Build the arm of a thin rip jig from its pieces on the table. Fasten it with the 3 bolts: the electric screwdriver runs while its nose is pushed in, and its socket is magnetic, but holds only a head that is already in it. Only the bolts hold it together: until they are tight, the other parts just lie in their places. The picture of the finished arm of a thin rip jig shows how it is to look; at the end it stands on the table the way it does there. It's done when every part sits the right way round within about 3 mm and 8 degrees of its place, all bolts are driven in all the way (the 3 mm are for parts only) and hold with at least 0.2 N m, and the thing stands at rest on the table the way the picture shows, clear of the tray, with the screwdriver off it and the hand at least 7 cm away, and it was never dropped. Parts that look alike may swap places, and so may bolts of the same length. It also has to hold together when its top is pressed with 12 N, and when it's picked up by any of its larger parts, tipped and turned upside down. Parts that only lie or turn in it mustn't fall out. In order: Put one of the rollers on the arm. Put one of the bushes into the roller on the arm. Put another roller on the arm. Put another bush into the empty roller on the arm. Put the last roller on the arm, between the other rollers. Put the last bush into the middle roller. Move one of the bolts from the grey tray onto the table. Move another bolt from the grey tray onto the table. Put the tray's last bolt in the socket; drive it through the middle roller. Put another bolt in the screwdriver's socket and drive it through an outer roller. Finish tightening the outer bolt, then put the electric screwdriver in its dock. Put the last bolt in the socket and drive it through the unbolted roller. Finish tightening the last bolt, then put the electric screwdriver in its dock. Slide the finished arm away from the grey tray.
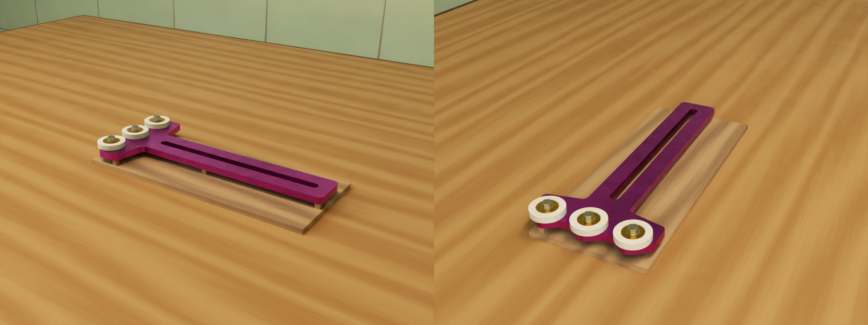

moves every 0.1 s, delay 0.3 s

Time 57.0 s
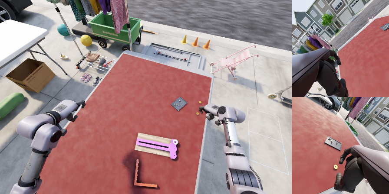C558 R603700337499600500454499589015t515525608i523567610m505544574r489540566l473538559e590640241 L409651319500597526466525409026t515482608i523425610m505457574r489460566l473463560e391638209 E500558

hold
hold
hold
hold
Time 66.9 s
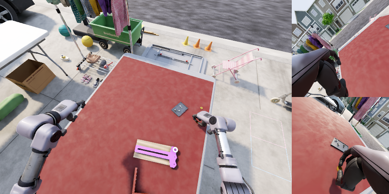C558 R587710323499600501449499586003t515534608i522559609m505544567r488541560l473539554e582649226 L406653317500597526466524409026t515482608i523425610m505457574r489460566l473463560e388640207 E500558

R472495470499494501500
R471495472500494500500
R471495472500494500500
R470496470499494501500
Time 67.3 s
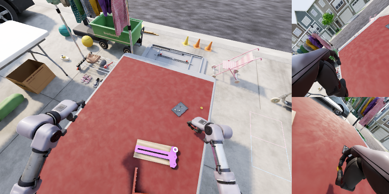C558 R575707310500600501442499581003t515534608i522559609m505544567r488541560l473539554e579654212 L406653317500597526466524409026t515482608i523425610m505457574r489460566l473463560e388640207 E500558

R471496471499494501500
R472495472500494500500
R474496474500495500500
R477496477499496500500
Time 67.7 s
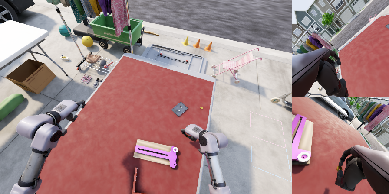C558 R562705297500600500435499576003t515534608i522559609m505544567r488541560l473539554e572656200 L406653317500597526466524409026t515482608i523425610m505457574r489460566l473463560e388640207 E500558

R482496481499496500500
R486497486500497500500
R490498489500498501500
R493499493499498501500
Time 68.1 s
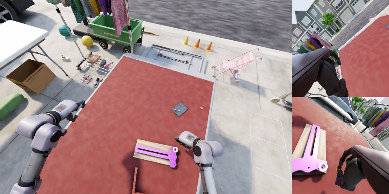C558 R551703285500600500429500571003t515534608i522559609m505544567r488541560l473539554e561658190 L406653317500597526466524409026t515482608i523425610m505457574r489460566l473463560e388640207 E500558

R497500497
hold
R500500500
hold
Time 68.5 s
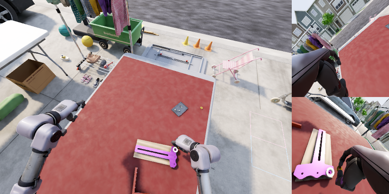C558 R546702280499600500427499568003t515534608i522559609m505544567r488541560l473539554e556657186 L406653317500597526466524409026t515482608i523425610m505457574r489460566l473463560e388640207 E500558

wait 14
R499501500499500501500
R499503500497500503500
R500504500496500504500
R501505499495500504500
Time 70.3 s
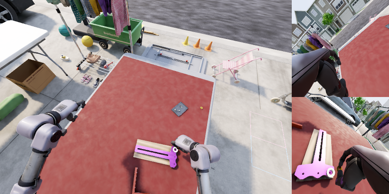C558 R546702280499600500426500568003t515534608i522559609m505544567r488541560l473539554e556657187 L406653317500597526466524409026t515482608i523425610m505457574r489460566l473463560e388640207 E500558

R500505499495500505500
R499505499495500505500
R499505500495500505500
R499506500495500505500
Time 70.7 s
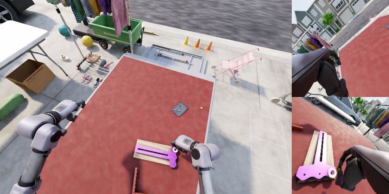C558 R546704280494600494426500568003t515534608i522559609m505544567r488541560l473539554e559658188 L406653317500597526466524409026t515482608i523425610m505457574r489460566l473463560e388640207 E500558

R500506500495500505500
R499505500495500505500
R499506499495500504500
R500507499496500504500
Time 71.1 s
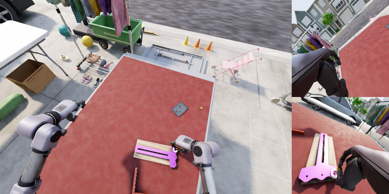C558 R545706279487598486426500568003t515534608i522559609m505544567r488541560l473539554e563657191 L406653317500597526466524409026t515482608i523425610m505457574r489460566l473463560e388640207 E500558

R500507500497500503500
R500507500
R500506500
R500504499
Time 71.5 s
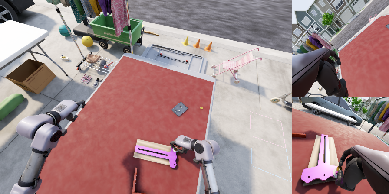C558 R544709278480596479426500568003t515534608i522559609m505544567r488541560l473539554e566657194 L406653317500597526466524409026t515482608i523425610m505457574r489460566l473463560e388640207 E500558

R500502500
hold
hold
R500500500
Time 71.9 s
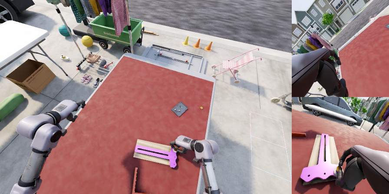C558 R544711278479595478426500568003t515534608i522559609m505544567r488541560l473539554e567657195 L406653317500597526466524409026t515482608i523425610m505457574r489460566l473463560e388640207 E500558

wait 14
R500501500
R500502500
R499504500
R499504500
R500504501
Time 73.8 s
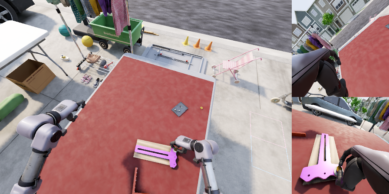C558 R544712279479595478426500568003t515534608i522559609m505544567r488541560l473539554e566657195 L406653317500597526466524409026t515482608i523425610m505457574r489460566l473463560e388640207 E500558

R501503502
R501502502501500499500
R501500501502500498500
R500500500504500497500
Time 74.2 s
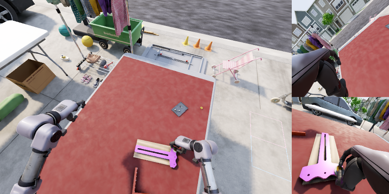C558 R544713279479595478426500568003t515534608i522559609m505544567r488541560l473539554e566657196 L406653317500597526466524409026t515482608i523425610m505457574r489460566l473463560e388640207 E500558

R500500499505500495500
R500500499506500494500
R499500500506500494500
R500501500506500495500
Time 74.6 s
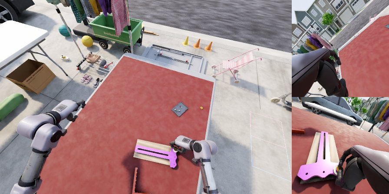C558 R545714279482596481426499568003t515534608i522559609m505544567r488541560l473539554e565658195 L406653317500597526466524409026t515482608i523425610m505457574r489460566l473463560e388640207 E500558

R500500499506500495500
R500500499506500494500
R499500499506500494500
R499500499505500495500t500501500m500500501
